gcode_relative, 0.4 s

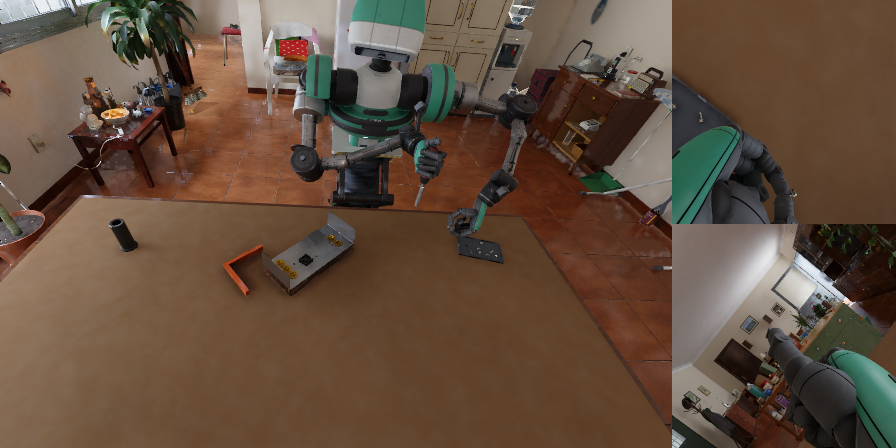R 486 158 1128, 67 74 8, 73 -68 11, 0, tips 67 94 80, 22 37 69, 5 32 58, -11 30 55, -28 37 68. L 418 245 848, -11 -89 -44, -57 -31 76, 0, tips 18 -40 106, 19 -53 108, 7 -43 71, -10 -41 63, -21 -39 57. Base. Camera 1157 -175 1515, -74 5 -68, 1 100 7

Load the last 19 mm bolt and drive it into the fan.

T1 G91 G1 X0.8 Y-0.6 Z0.5 A-0.1 B0.4 C-1.6 S0.0
T2 G91 G1 X4.8 Y-26.6 Z11.2 A-12.1 B-11.0 C-0.8 S0.0
